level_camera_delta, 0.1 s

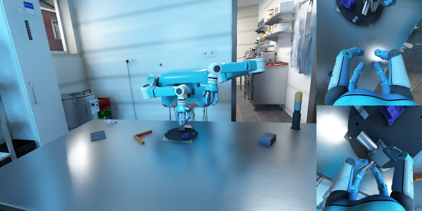R 126 419 1152, -1 100 1, -93 -1 36, 10, tips 0 -12 122, 47 0 123, 0 11 123, -22 0 123. L 295 301 1136, -19 98 -3, -75 -12 65, 36, tips 0 25 123, 25 0 123, 0 -25 123, -25 0 123. Base. Camera 483, -2 24 97, 100 9 0

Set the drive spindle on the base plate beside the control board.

R499503500499500500490t500526481i450504476m500459458r541504469 L530508496505474487501i500500500m500500500r500500500 B500500500
